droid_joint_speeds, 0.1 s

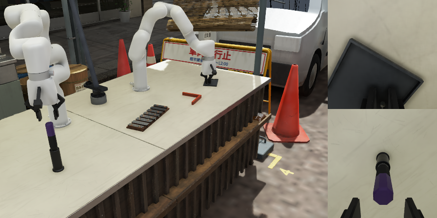R joints 19 -6 -51 116 -5 68 12, 435 -587 257, 0 0 -100, -68 -73 0, 54. L joints -31 22 -15 126 10 33 -86, 394 675 30, 0 0 -100, -54 -84 0, 15. Camera 1492 -1143 757, -58 70 -41, 78 63 -3

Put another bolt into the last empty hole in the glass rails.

[0.00, 0.00, 0.00, 0.00, 0.00, 0.00, 0.00, 0.40, -0.02, 0.05, 0.01, -0.01, 0.02, -0.03, -0.02, 0.83]
